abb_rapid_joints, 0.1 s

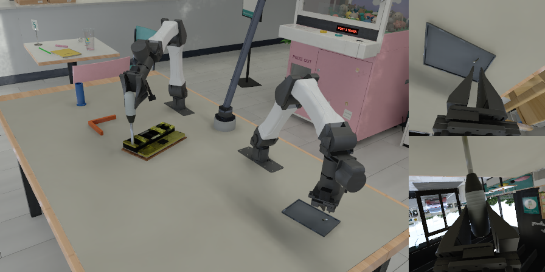R joints 37 6 100 14 90 0, 450 -2 201, 69 52 -49, -60 80 0, 37. L joints -72 33 78 67 90 -49, 149 682 50, 1 3 -100, -40 92 2, 13. Camera 965 1171 723, -52 -72 -45, -82 58 3
T_ROB_R: MoveAbsJ [37.4,6.0,99.6,14.0,90.2,0.5], vmax, fine, tool0;
T_ROB_R: g_MoveTo 37.0;
T_ROB_L: MoveAbsJ [-72.1,32.8,78.2,67.3,90.0,-48.7], vmax, fine, tool0;
T_ROB_L: g_MoveTo 13.3;

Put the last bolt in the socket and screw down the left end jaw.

T_ROB_R: g_MoveTo 27.0;
T_ROB_L: MoveAbsJ [-73.9,35.0,75.2,68.6,90.0,-30.2], vmax, fine, tool0;
